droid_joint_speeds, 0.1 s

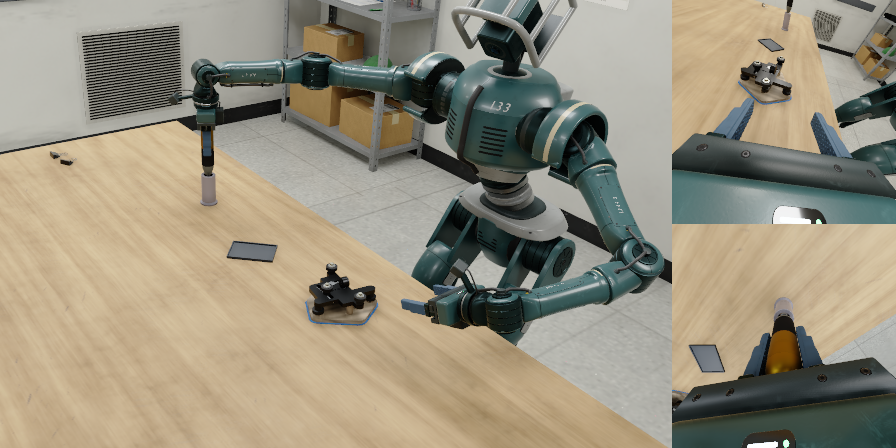R joints 85 61 -79 47 -96 93 -164, 502 -583 163, -1 0 -100, -50 -86 1, 34. L joints 38 57 -47 84 -46 71 -89, 462 215 123, 0 -93 -37, -100 0 0, 80. Torso joints 357. Base. Camera 1401 1041 948, -57 -67 -48, -78 62 6

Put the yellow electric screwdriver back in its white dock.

[-0.04, 0.00, 0.00, -0.01, 0.01, -0.05, 0.00, 0.99, 0.00, 0.00, 0.00, 0.00, 0.00, 0.00, 0.00, 0.27, 0.000, 0.000, 0.000, 0.00]
